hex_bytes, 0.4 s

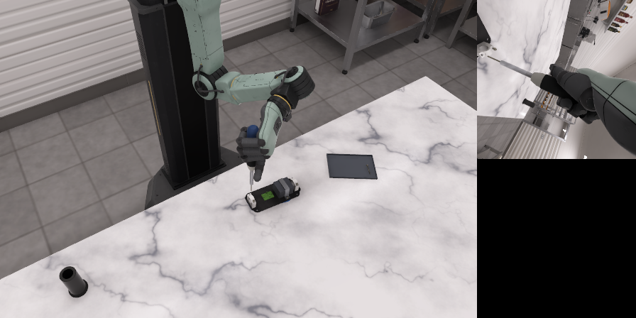R -23 774 669, -93 33 -18, 21 3 -98, 0, tips 80 114 95, 28 38 84, 6 37 69, -16 38 60. Camera 996, 0 76 65, 100 0 0

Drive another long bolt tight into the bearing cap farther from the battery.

81580582F800800800FFF800800800800800800800800800800800800
